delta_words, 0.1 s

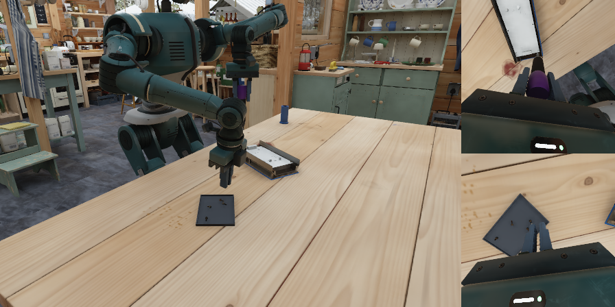R -14 375 755, -8 97 22, 54 -14 83, 7. L 39 209 1085, 0 100 0, -100 0 -7, 35. Base. Camera 436, 0 36 93, 100 0 0

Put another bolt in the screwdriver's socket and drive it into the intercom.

R right 3 down 6 near 18 tipnear 8 ccw 8 tipright 4 open 1 L up 2 close 35 B500500500
